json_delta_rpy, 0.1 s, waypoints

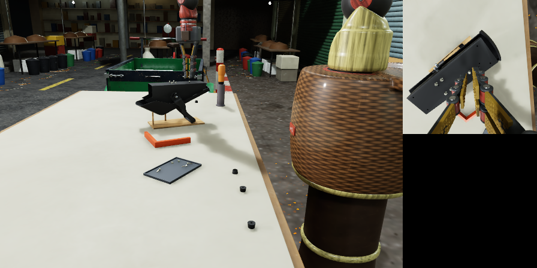R 547 -364 214, -2 3 -100, -97 22 3, 11. Base. Camera 467 990 400, 2 -95 -31, -100 -2 1

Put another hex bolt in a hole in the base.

{"arm": {"position": {"x": 4.8, "y": 20.8, "z": 6.3}, "rotation": {"roll": 0.0, "pitch": 0.0, "yaw": -7.0}, "grip": 0.11}, "base": {"forward": 0.0, "left": 0.6, "turn_left": 0.0}}
